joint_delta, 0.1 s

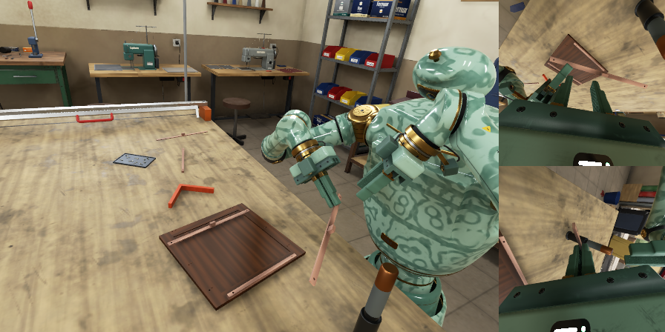R joints 74 30 -43 119 126 -94 80, 433 -5 228, -12 78 -61, -40 53 75, 3. L joints 106 33 -54 128 134 -120 -90, 426 61 300, 30 -38 -87, 72 69 -6, 34. Torso joints 198. Base. Camera 898 413 598, -43 -78 -45, -89 45 8

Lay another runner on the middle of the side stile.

R481534536541569534503497 B500500500
